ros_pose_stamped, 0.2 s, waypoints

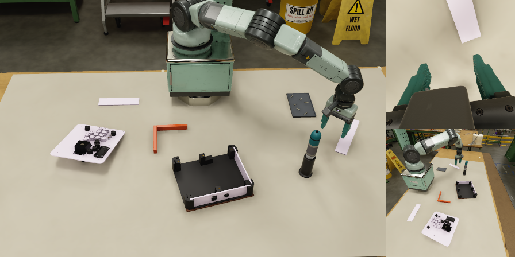R 345 472 103, -1 0 -100, 66 75 -1, 68. Camera 1419 -57 1168, -71 2 -70, 2 100 0
pose: {position: {x: 0.3447, y: 0.4725, z: 0.1025}, orientation: {x: -0.355, y: -0.935, z: 0.002, w: 0.002}}
gripper: {position: 0.0684}

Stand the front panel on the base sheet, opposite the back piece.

pose: {position: {x: 0.3398, y: 0.5133, z: 0.0779}, orientation: {x: -0.291, y: -0.957, z: 0.001, w: -0.002}}
gripper: {position: 0.0691}
